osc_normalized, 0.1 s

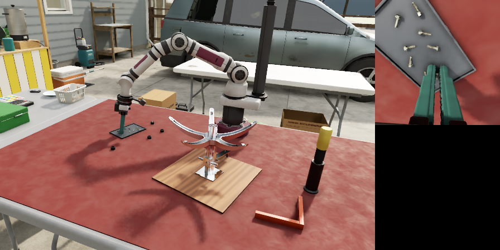R 254 -470 16, 8 -13 -99, 88 48 0, 6. Camera 1217 218 557, -86 -32 -40, -36 93 3

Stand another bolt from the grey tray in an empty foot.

[-0.002, -0.002, 0.012, 0.000, 0.000, 0.000, 1.00]
